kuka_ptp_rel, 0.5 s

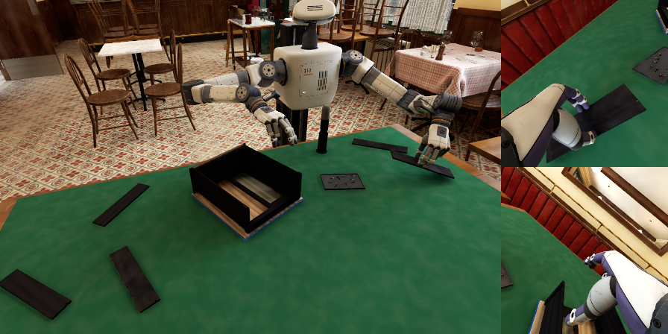R joints 34 84 -26 121 61 -38 32, 559 -340 961, 48 13 -87, 84 22 50, 96, tips 15 -11 123, 23 106 124, 6 105 125, -10 40 66, -21 38 60. L joints 56 35 -38 81 71 -75 3, 651 176 832, -13 -25 -96, -87 50 -1, 44, tips 14 -16 124, 23 -73 125, 6 -76 125, -10 -43 56, -22 -42 51. Torso joints 548. Base. Camera 1358 -686 1441, -80 23 -55, 30 95 -4

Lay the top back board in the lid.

R: PTP_REL {A1 3.41, A2 -4.30, A3 0.35, A4 -4.48, A5 15.92, A6 -4.06, A7 -6.39}
R: GRIP(79.3)
R: SET_thumb({thumb_x 0.2, thumb_y 12.3, thumb_z 1.0})
R: SET_index({index_x 1.5, index_y -10.2, index_z 1.3})
R: SET_middle({middle_x -0.1, middle_y -10.8, middle_z 0.0})
L: PTP_REL {A1 1.68, A2 -1.85, A3 7.08, A4 -7.77, A5 13.38, A6 -5.06, A7 2.36}
L: GRIP(29.0)
